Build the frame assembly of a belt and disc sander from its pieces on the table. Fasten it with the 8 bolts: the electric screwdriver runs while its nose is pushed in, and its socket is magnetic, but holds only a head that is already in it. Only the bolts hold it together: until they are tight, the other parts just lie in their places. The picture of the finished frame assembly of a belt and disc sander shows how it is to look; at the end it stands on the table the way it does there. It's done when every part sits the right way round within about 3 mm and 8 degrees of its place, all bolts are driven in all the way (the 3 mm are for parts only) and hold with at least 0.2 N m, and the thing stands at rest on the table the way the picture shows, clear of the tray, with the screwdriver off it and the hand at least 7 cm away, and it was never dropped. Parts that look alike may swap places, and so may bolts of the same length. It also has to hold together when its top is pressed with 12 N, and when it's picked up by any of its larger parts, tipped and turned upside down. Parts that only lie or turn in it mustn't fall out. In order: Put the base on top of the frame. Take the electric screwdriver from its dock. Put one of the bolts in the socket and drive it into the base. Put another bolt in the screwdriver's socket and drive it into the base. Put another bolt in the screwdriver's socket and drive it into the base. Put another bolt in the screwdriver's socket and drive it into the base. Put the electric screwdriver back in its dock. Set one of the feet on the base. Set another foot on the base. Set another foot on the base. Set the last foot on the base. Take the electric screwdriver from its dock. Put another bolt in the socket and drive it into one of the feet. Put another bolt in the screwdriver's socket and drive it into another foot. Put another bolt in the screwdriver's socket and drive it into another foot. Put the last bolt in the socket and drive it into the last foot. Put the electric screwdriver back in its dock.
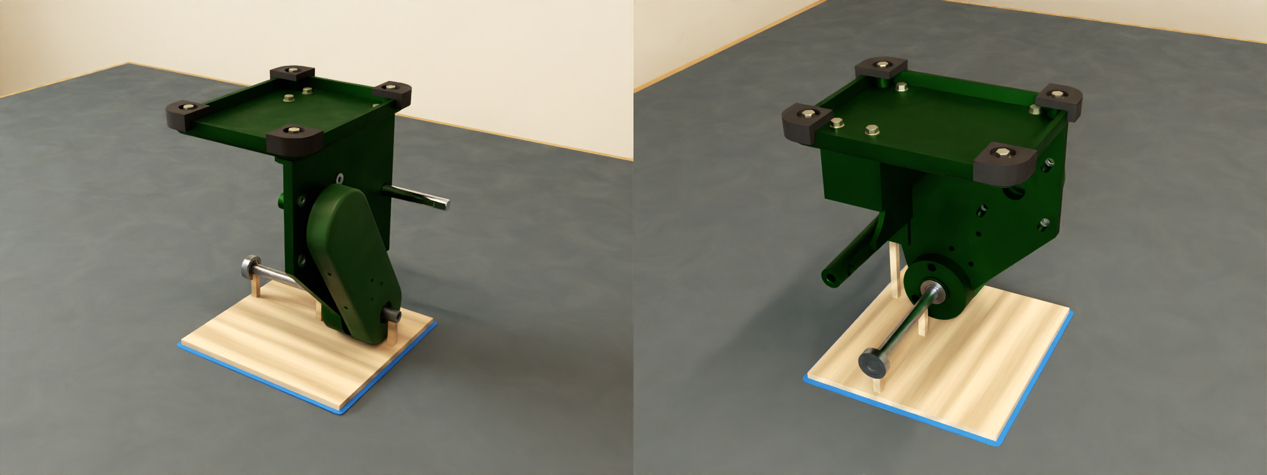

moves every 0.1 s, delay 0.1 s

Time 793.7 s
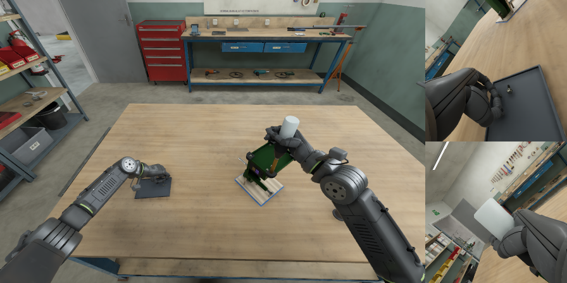C544 R535577339406499534534496594000t515543598i517545604m504535600r490540602l476556592e598614243 L438668360507600505416509447000t515467589i516455590m506463554r492464548l482466544e405606277

Rr500499500
Re483513499
hold
Rr501500500l499500500
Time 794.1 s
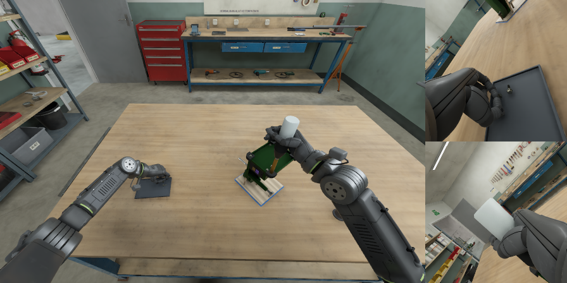C544 R535577339406499534534496594000t515543598i517545604m504535600r489541603l476556592e595616243 L438668360507600505416509447000t515467589i516455590m506463554r492464548l482466544e405606277

hold
hold
Rr500498500
Rl501500500
hold
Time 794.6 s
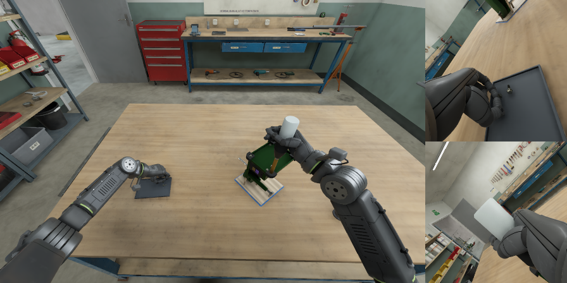C544 R535577339406499534534496594000t515543598i517545604m504535600r490541603l476557592e594617243 L438668360507600505416509447000t515467589i516455590m506463554r492464548l482466544e405606277

Rr500501500
Rr500502500
Rt507525482
Rr500497499
Rr501496498l499500500
Rr501496498
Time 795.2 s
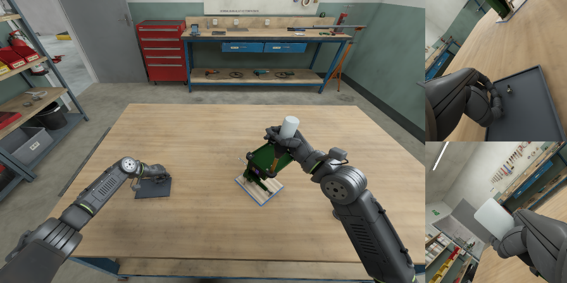C544 R535577339406499534534496594000t515542598i517545604m504535600r489541603l476557592e594617243 L438668360507600505416509447000t515467589i516455590m506463554r492464548l482466544e405606277

Rr500499500
Rr500501501l500499500
Rl501499500
hold
Rr500499499
Rr500498499
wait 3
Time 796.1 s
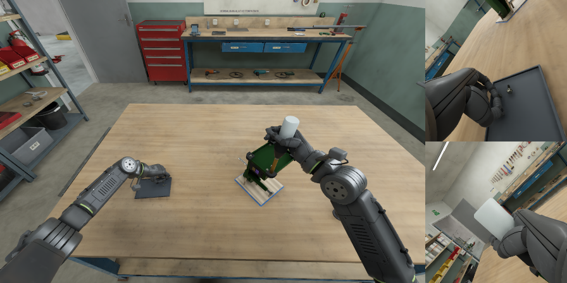C544 R535577339406499534534496594000t515542598i517545604m504535600r490540602l476556592e594617243 L438668360507600505416509447000t515467589i516455590m506463554r492464548l482466544e405606277

Rl499500500
hold
hold
hold
Rl501499500
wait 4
Rl499500500
hold
hold
hold
Rl501499500
Rr500500501
hold
hold
Rr500501500l500501500
hold
Rr500500499
Rr500497498
Rr501496498
R500498499
R499494499r500499500l499500500 L500501499
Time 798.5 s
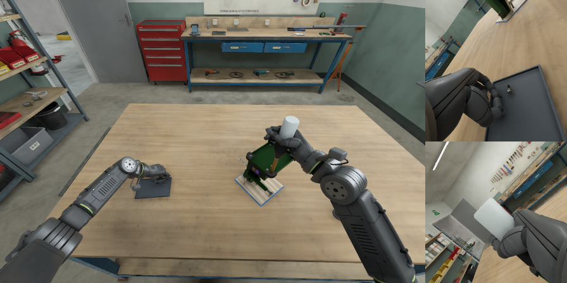C544 R535577339406499534534496594000t515542598i517545604m504535600r490540602l476557592e594617243 L438668360507600505416509447000t515467589i516455590m506463554r492464548l482466544e405606277

R496489499500499502500r500501501 L500500499
R491486498500498505500 L500499499
R482485496500497509500r500499500l501499500 L500496498
R473490494500496512500 L500493498t501498500
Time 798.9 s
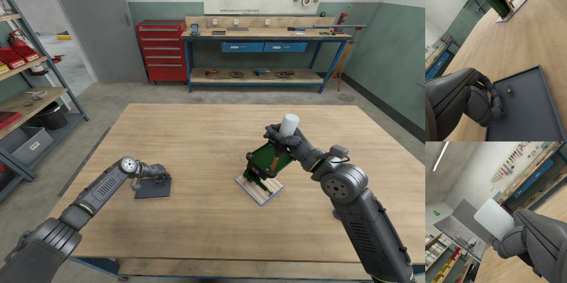C544 R533573339405496532532498595000t515543598i517545604m504535600r490541603l475558592e591618245 L438667360507600505416508447000t516467590i516455590m506463554r492464548l482466544e405606277

R464498492499495516500 L500490497500499499500i500503499
R457506491499494519500r500499500 L500487497499498499500t501497499
R452513491498493521500 L501486494497497497500
R450518492498493522500r500501500l499500500 L502486492495495496500t500496498
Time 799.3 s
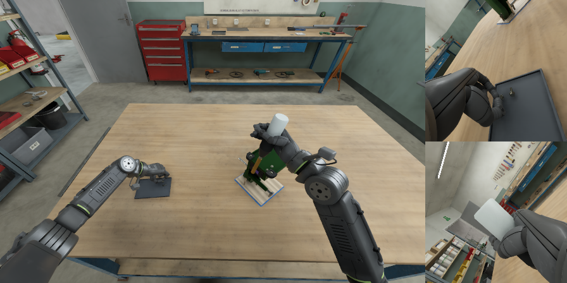C544 R521573336406478527527505596000t515542598i517545604m504535600r490541603l476557592e577625244 L438664359508600504416509446000t516467590i516456590m506463554r492464548l482466544e403605275

R450524492498492522500 L504488488493493493500i500503499
R450530491499492523500r500500499 L504490485491490492500
R450535491498492522500r501497499l500499500 L504492484490489491500
R452537492498493521500r501496498l501499500 L505494483489488490500
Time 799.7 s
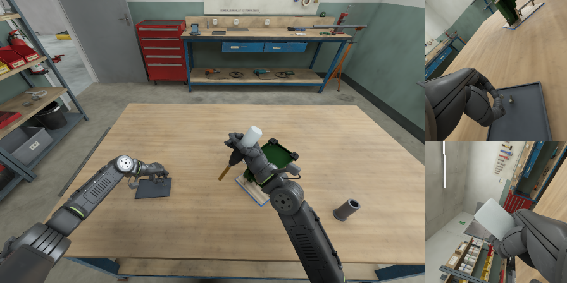C544 R505580334414453519515512598000t515543598i517545604m504535600r490542603l475557592e571628243 L439660355515599497422510438000t516467590i516456591m506463554r492464548l482466544e400605272

R458536493498494518500r500497499 L505494483489488490500
R466532494498495515500r500499500 L506494482489488490500
R477522495498497510500 L506494482489488490500
R488511496499498505500 L506494481489488490500
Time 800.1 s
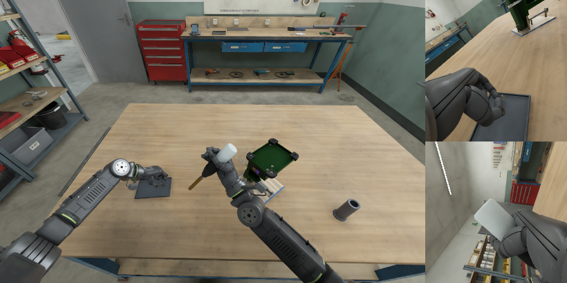C544 R492590332424437515506516599000t515543598i517545604m504535600r490540602l476557592e575625251 L441659350526596489432510428000t516467590i516456591m506463554r492464548l482466544e398606268

Rr499500500 L506493481489488490500
L506493482489489490500
R501499499 L506493482489489490500
Rr501500500 L506493483488488489500
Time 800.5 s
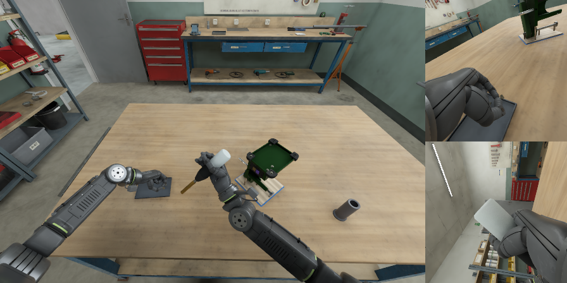C544 R489593331427434514504517599000t515543598i517545604m504535600r489541603l476557592e574625254 L444656344540589480445507417000t516467590i516456591m506463554r492464548l482466544e394607262

L506494482488488489500
L505494482489488490500
Rr500498499 L506494481489488490500
L506494481489488490500
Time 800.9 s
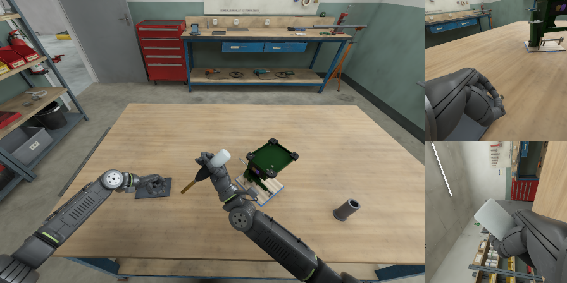C544 R489593331426434514504517599000t515543598i517545604m504535600r490541603l476557592e574625254 L446654338554581476458501409000t516467590i516456591m506463554r492464548l482466544e392607256

L506494481489488490500
L506495481489488490500
L506495480489488490500
Rl499500500 L506494481489488490500
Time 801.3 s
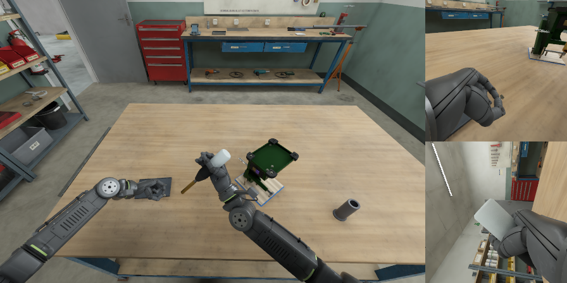C544 R489593331426434514504517599000t515543598i517545604m504535600r489540602l476557592e574625254 L448653331566570475471493405000t516467590i516456591m506463554r492464548l482466544e389606250

L506494481489489490500e491495484
L507494481489489490500
Rl501499500 L506495481489489490500
L506495481489489490500
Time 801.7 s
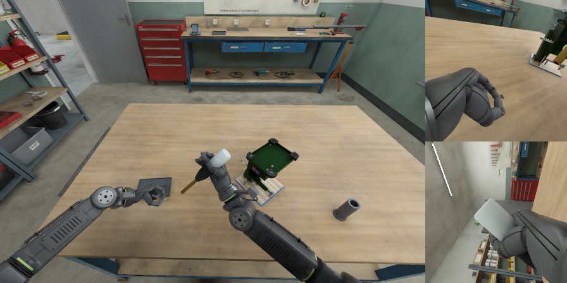C544 R489593331426434514504517599000t515543598i517545604m504535600r489540602l475557592e574625254 L450651325577559476483483403000t516467590i516456591m506463554r492464548l482466544e386604244

L505495483491490491500
L505496486492492493500
L504497491495494495500
hold
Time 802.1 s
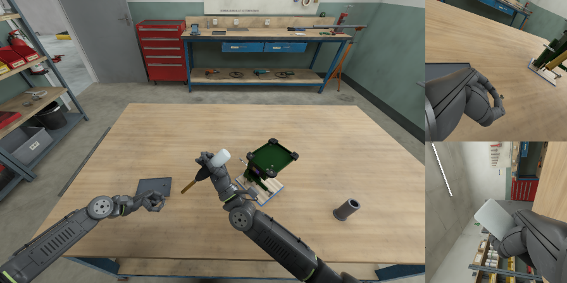C544 R489593331426434514504517599000t515543598i517545604m504535600r489540602l476556592e574625254 L452649320585548480492474404000t516467590i516456591m506463554r492464548l482466544e384603240

L501499498499499499500
hold
hold
Lt499496498
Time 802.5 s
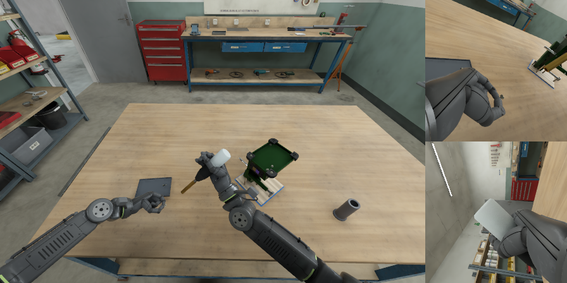C544 R489593331426434514504517598000t515543598i517545604m504535600r489540602l476556592e574625254 L452649320586547480493472404000t516467590i516456591m506463554r492464548l482466544e384603239

hold
hold
Rl499500500
hold
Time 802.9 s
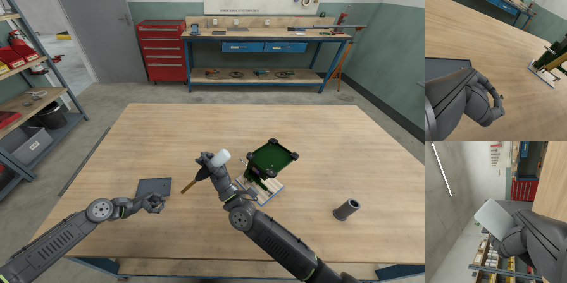C544 R489593331426434514504517598000t515543598i517545604m504535600r489540602l475557592e574625254 L452649320586547480493472404000t515467590i516456591m506463554r492464548l482466544e384603239

hold
Rl501499500
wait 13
R499502499500500501500
R495511499499499504500 L501499499
R490522499498498507500 L501498500
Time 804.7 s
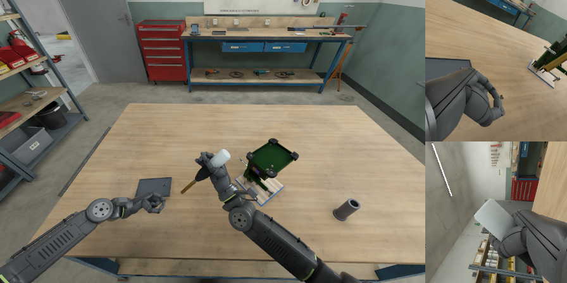C544 R488594331427433514503517598000t515543598i517545604m504535600r489540602l476556592e574625254 L452649320586547480493472404000t515467590i516456591m506463554r492464548l482466544e384603239

R486530499497497509500
R484534499497497509500 L502498500
R483531498497497507500 L502498499
R484526497497498505500
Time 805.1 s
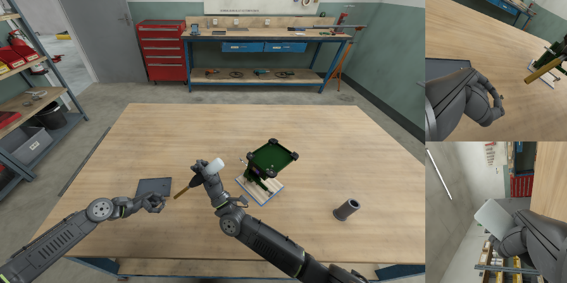C544 R484604331434427514499520598000t515543598i517545604m504535600r489540602l476556592e571625258 L452648320586547480493472404000t515467590i516456591m506463554r492464548l482466544e384603240

R487517497498499503500
R491510497
R495504497 L502499499
hold
